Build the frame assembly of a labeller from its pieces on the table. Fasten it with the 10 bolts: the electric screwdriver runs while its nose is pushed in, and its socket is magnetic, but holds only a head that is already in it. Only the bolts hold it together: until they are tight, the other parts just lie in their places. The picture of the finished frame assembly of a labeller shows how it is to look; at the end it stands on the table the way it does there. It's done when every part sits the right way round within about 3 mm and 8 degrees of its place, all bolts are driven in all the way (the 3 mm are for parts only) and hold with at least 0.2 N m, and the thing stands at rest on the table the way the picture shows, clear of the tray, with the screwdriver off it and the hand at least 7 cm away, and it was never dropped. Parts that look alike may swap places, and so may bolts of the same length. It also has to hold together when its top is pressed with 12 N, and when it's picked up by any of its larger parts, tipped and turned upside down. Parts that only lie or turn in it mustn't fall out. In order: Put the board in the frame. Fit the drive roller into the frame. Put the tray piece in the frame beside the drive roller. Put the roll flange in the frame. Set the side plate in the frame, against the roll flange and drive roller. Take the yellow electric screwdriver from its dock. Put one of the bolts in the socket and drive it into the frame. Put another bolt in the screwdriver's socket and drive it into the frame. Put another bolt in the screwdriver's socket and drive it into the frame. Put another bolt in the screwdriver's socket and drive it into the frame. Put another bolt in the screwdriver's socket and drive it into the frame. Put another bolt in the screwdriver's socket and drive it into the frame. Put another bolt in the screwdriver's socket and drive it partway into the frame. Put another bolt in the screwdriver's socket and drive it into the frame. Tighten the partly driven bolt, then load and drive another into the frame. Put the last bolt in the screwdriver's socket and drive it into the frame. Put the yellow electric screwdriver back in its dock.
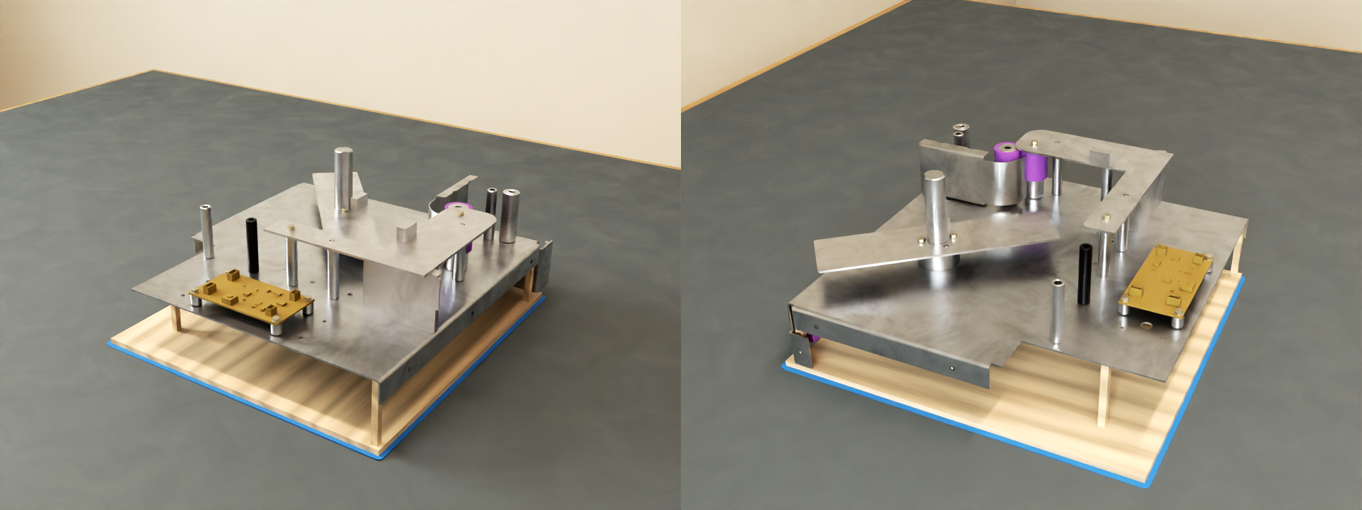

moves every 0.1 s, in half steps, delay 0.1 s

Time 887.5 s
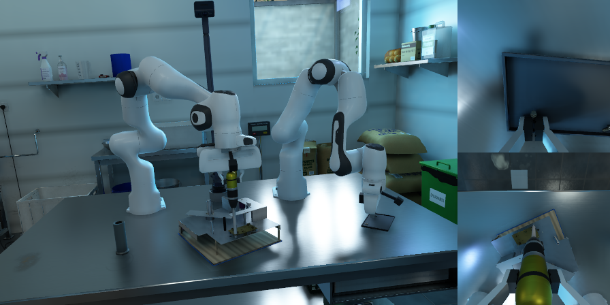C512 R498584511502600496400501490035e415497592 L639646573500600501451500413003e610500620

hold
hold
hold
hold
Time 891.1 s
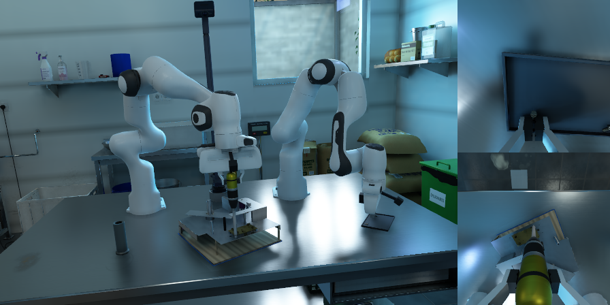C512 R498584511501600496400501490035e417496594 L639646573500600501451500413003e610500620

R500458502
R502428504
R509414509
R517420520
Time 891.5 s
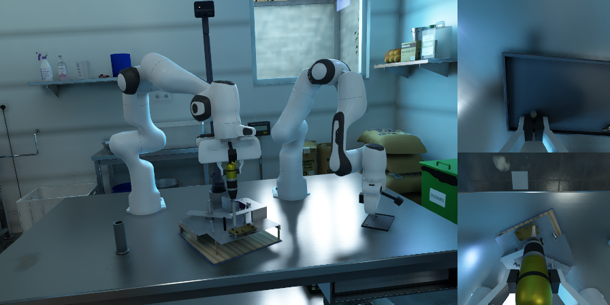C512 R498574512502600495400501490035e416495597 L639646573500600501451500413003e610500620

R530438547
R543460569
R548488579
R542506567
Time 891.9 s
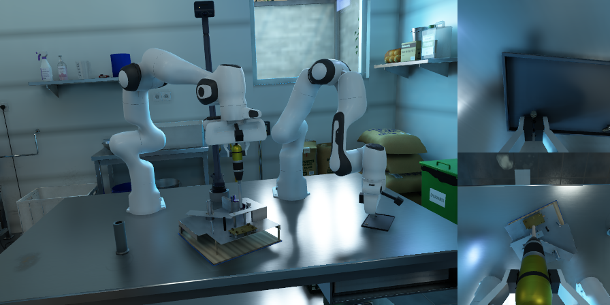C512 R505564523502600495400501490035e415492602 L639646573500600501451500413003e610500620

R527530543
R515546520500500500500
R507556505
R504552501
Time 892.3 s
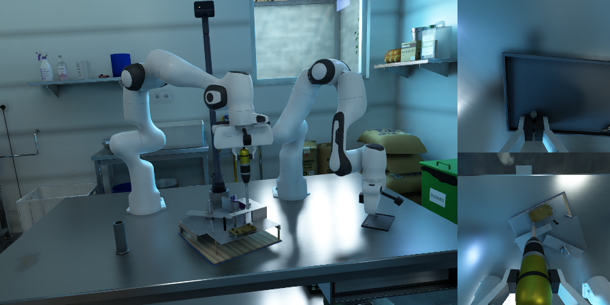C512 R510571531501600495400501491035e417491604 L639646573500600501451500413003e610500620

R500538498
R500520498
R500506498
hold
